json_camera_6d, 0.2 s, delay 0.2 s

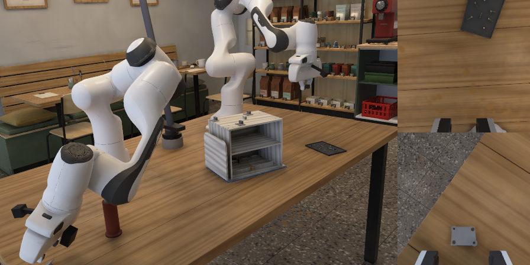R -370 283 933, -37 85 36, 20 -31 93, 50. L 478 -206 1702, 6 95 30, -76 24 -60, 24. Camera 1343, -6 -95 -30
{"right": {"position": [-0.370, 0.283, 0.933], "rotation": [-0.905, -0.421, 0.060, 0.204, -0.307, 0.930], "gripper": 0.050}, "left": {"position": [0.478, -0.206, 1.702], "rotation": [0.644, 0.189, -0.741, -0.762, 0.236, -0.602], "gripper": 0.024}}

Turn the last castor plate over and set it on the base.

{"right": {"position": [-0.370, 0.288, 0.934], "rotation": [-0.905, -0.421, 0.058, 0.201, -0.304, 0.931], "gripper": 0.050}, "left": {"position": [0.478, -0.206, 1.702], "rotation": [0.645, 0.189, -0.741, -0.762, 0.237, -0.603], "gripper": 0.024}}
